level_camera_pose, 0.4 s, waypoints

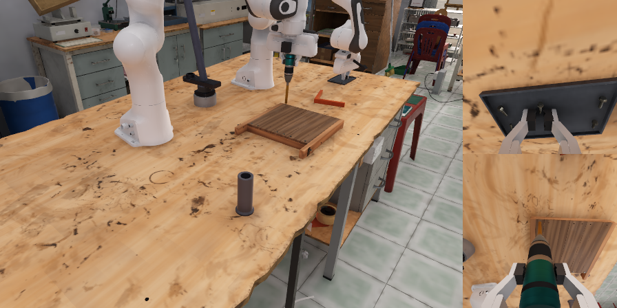R 228 350 1325, 0 100 0, 80 0 -59, 35. L 602 545 1759, -1 100 0, -74 0 -67, 10. Camera 560, 0 50 87, 100 0 0
R557588581500600500580500441035 L651636690499600500426500433010

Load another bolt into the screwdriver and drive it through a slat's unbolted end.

R557587581500600499580500441000
